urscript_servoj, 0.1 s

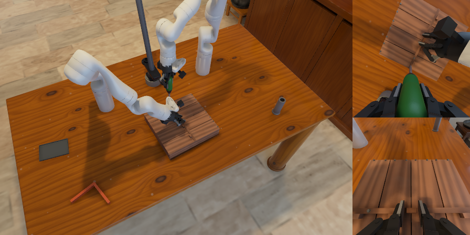R joints -9 46 -42 121 -48 13 120, 391 -10 850, -3 64 -77, 100 5 0, 28. L joints 27 21 -44 100 16 65 -106, 261 -14 1006, 1 -1 -100, 50 -87 2, 37. Camera 1078 -391 1966, -51 27 -82, 45 89 1
servoj([-0.1657, 0.8011, -0.7323, 2.1201, -0.8340, 0.2223, 2.0913]) # right
rq_move(172) # right
servoj([0.4676, 0.3651, -0.7744, 1.7371, 0.2840, 1.1368, -1.8455]) # left
rq_move(146) # left

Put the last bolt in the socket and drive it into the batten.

servoj([-0.1663, 0.8042, -0.7352, 2.1211, -0.8344, 0.2176, 2.0928]) # right
servoj([0.4696, 0.3670, -0.7725, 1.7401, 0.2860, 1.1326, -1.8469]) # left
rq_move(255) # left
